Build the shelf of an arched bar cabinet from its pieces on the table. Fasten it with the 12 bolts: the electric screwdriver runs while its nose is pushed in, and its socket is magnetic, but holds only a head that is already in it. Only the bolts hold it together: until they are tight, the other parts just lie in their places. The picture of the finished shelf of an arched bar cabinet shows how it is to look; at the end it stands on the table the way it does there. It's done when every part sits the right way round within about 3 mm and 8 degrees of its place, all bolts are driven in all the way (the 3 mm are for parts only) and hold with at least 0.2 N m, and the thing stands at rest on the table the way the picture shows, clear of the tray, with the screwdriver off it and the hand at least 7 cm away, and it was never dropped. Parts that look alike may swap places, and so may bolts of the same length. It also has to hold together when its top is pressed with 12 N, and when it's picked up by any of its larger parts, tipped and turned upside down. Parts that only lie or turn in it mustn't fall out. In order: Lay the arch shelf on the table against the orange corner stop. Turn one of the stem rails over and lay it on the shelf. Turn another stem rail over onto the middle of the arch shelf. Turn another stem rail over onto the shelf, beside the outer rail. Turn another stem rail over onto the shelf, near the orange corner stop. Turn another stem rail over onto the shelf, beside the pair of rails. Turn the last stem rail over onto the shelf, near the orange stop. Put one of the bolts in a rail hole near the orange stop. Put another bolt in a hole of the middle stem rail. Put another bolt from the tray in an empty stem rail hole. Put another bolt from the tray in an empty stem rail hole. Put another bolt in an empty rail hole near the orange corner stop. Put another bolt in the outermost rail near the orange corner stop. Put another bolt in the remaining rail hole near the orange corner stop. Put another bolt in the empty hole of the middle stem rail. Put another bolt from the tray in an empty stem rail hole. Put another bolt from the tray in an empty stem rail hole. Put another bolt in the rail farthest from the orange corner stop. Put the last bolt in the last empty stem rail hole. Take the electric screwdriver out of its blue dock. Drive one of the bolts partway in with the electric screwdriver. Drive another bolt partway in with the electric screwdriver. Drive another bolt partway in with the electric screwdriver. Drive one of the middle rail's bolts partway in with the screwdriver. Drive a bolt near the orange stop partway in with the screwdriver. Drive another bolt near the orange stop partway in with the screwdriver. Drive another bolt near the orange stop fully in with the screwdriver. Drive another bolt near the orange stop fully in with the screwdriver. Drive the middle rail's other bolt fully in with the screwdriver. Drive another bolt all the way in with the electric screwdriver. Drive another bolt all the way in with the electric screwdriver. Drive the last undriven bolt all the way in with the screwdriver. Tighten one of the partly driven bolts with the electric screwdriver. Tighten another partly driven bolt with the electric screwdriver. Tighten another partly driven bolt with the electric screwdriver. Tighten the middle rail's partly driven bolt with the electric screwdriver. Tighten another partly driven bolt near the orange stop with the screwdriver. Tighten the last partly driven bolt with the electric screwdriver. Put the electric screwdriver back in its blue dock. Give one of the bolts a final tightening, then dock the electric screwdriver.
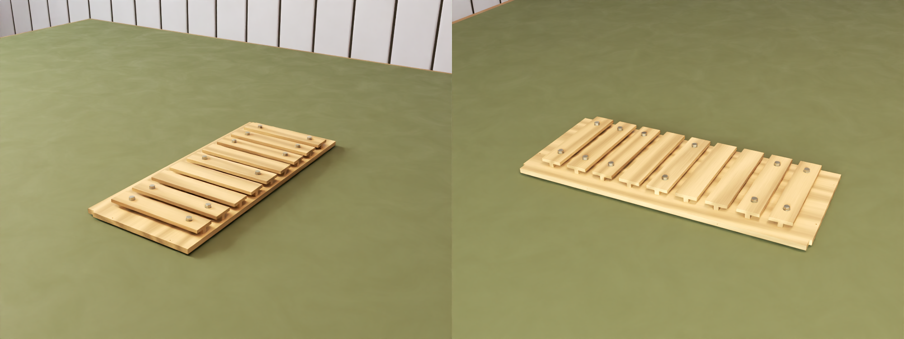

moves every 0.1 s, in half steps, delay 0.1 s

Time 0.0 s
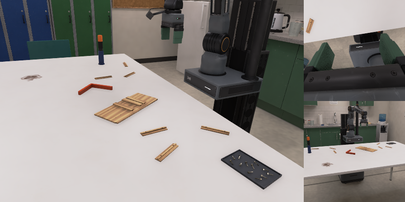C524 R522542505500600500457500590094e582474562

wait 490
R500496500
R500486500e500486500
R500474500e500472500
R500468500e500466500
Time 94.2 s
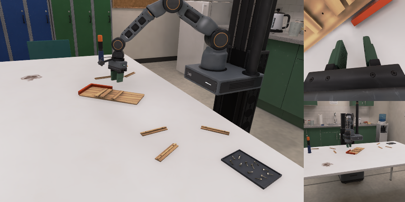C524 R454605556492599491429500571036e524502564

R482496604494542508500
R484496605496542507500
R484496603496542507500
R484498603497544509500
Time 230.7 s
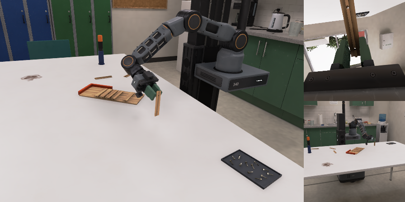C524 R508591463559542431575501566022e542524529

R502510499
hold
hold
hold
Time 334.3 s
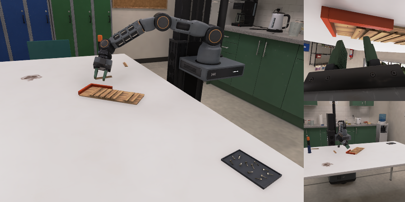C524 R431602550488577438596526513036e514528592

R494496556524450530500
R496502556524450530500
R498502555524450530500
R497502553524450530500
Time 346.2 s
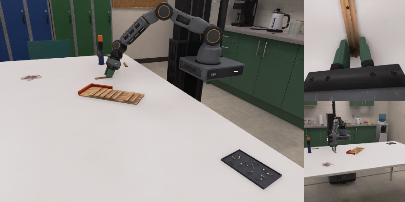C524 R434614598463591479450500586022e518515605

R500476500
R500476500
R504478499499502496500
R515482493498504492500
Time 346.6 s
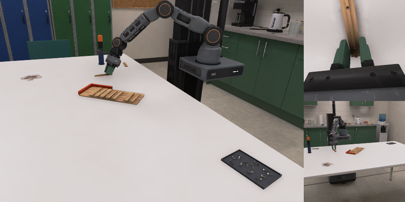C524 R434609598464591479450501587022e519512605

R535484483497510484500
R556476470496518472500
R575468458494526460500
R588462452494530452500
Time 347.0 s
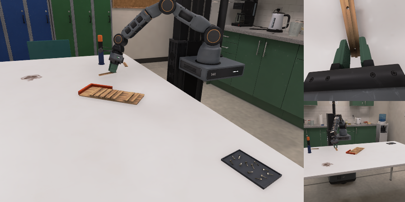C524 R445604592480596479463512592022e523505602

R591462449492534446500
R590464447489534445500
R587470448489534445500
R581472450491534444500
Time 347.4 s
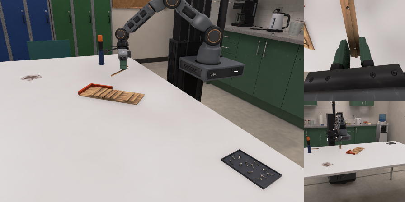C524 R465596581512596473495527596022e527499598

R577472451491534444500
R573474452489536445500
R568478454489536445500
R566482457489534445500
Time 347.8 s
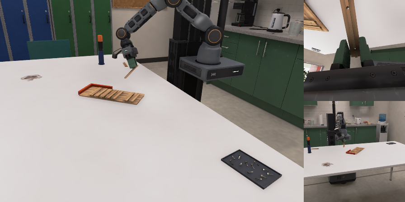C524 R480591571540583460532528591022e528498596

R565484459489534445500
R562488462490534447500
R559494467490534447500
R554498471490532449500
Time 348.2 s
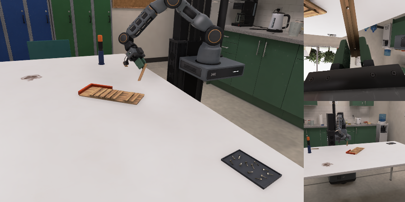C524 R494588563556560443562515577022e527499596

R545504478493528456500
R533512484495520470500
R520518490497512482500
R510522497497506490500
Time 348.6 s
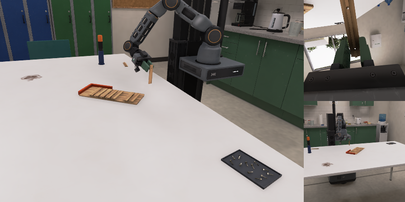C524 R501591559559543432575501566022e524503597

R504518499
R500508500
R500502500
hold
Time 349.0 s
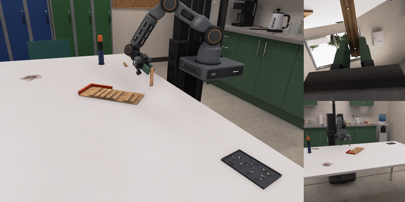C524 R502593559559542431576500565022e523504597

hold
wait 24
R501504498502500501500
R501508498503500503500
R501508498
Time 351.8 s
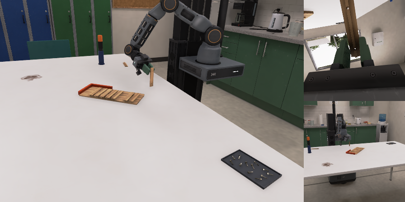C524 R502594558559543432576500565022e523504597

R500508500
R500506500
R500504500
R500504500
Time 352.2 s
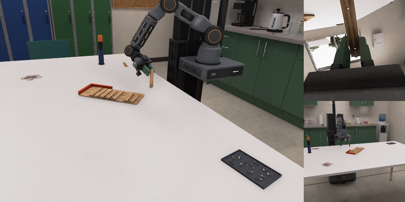C524 R502595558559543432576500565022e523505597

R500504500
R500504500
R500504500
R500500500
hold
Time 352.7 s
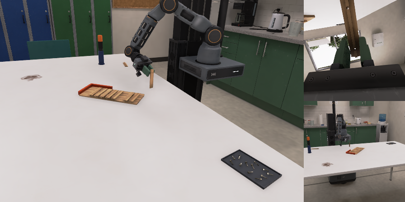C524 R502596558559543432576500565022e523506597

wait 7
R500500500500500500520
hold
hold
hold
hold
hold
